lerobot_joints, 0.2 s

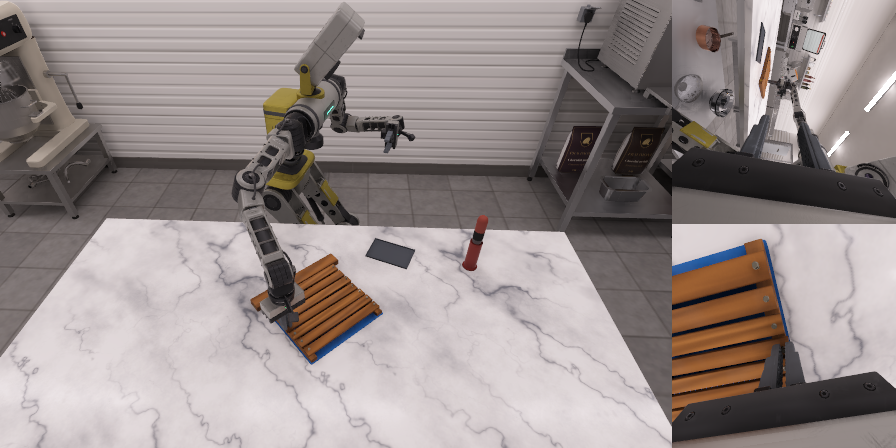R joints 95 94 -116 50 -77 74 -13, 229 -732 38, 0 0 -100, -54 -84 0, 6. L joints -10 33 5 115 123 -81 -166, 309 142 140, 0 -100 1, 0 1 100, 40. Torso joints 339. Base. Camera 585 -1324 987, -25 72 -65, 95 31 -1
{"right_j1.pos": 95.2, "right_j2.pos": 93.9, "right_j3.pos": -116.4, "right_j4.pos": 50.3, "right_j5.pos": -76.5, "right_j6.pos": 73.7, "right_j7.pos": -12.6, "right_grip.pos": 5, "left_j1.pos": -9.6, "left_j2.pos": 33.3, "left_j3.pos": 5.1, "left_j4.pos": 115.1, "left_j5.pos": 122.8, "left_j6.pos": -80.5, "left_j7.pos": -165.9, "left_grip.pos": 37, "t1.pos": 338.7, "forward.pos": 0.0, "left.pos": 0.0, "turn_left.pos": 0.0}

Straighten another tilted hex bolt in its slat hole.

{"right_j1.pos": 95.2, "right_j2.pos": 93.9, "right_j3.pos": -116.4, "right_j4.pos": 50.3, "right_j5.pos": -76.5, "right_j6.pos": 73.7, "right_j7.pos": -12.6, "right_grip.pos": 3, "left_j1.pos": -9.6, "left_j2.pos": 33.3, "left_j3.pos": 5.1, "left_j4.pos": 115.1, "left_j5.pos": 122.8, "left_j6.pos": -80.5, "left_j7.pos": -165.9, "left_grip.pos": 37, "t1.pos": 338.7, "forward.pos": 0.0, "left.pos": 0.0, "turn_left.pos": 0.0}
